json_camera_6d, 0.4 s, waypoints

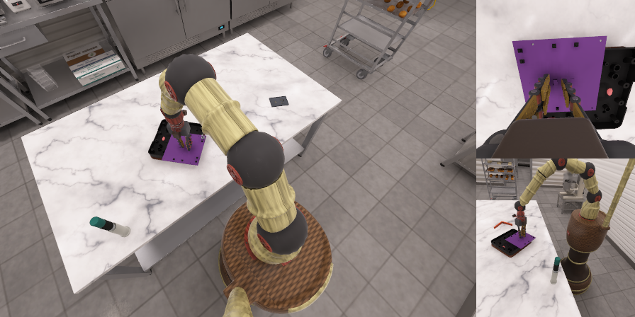R -276 -71 1073, -1 48 88, -99 -15 7, 26. Base. Camera 984, 0 -48 -88
{"arm": {"position": [-0.276, -0.071, 1.073], "rotation": [-0.167, 0.863, -0.477, -0.986, -0.151, 0.072], "gripper": 0.026}, "base": [0.000, 0.000, 0.000]}

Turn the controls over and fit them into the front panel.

{"arm": {"position": [-0.268, -0.087, 1.042], "rotation": [-0.473, 0.742, -0.476, -0.868, -0.484, 0.107], "gripper": 0.026}, "base": [0.000, 0.000, 0.000]}
